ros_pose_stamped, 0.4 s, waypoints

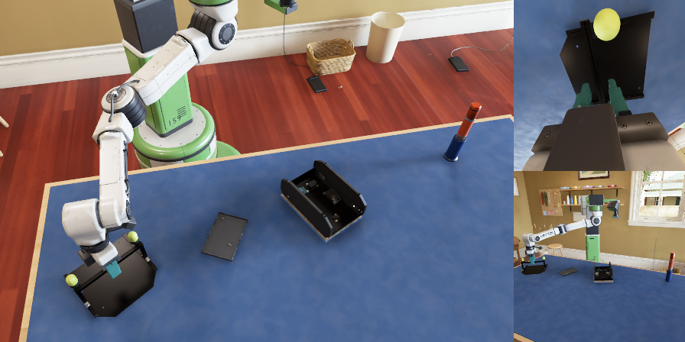R 625 -609 844, 0 0 -100, -100 -5 0, 34. Base. Camera 1266 -677 1819, -49 44 -75, 67 74 0
pose: {position: {x: 0.6245, y: -0.6092, z: 0.8439}, orientation: {x: -0.724, y: 0.690, z: 0.001, w: 0.001}}
gripper: {position: 0.0343}
base: {forward: 0.0000, left: 0.0000, turn_left: 0.000}

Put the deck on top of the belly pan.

pose: {position: {x: 0.6246, y: -0.6093, z: 0.8427}, orientation: {x: -0.729, y: 0.684, z: 0.003, w: 0.000}}
gripper: {position: 0.0003}
base: {forward: -0.0001, left: -0.0002, turn_left: 0.000}
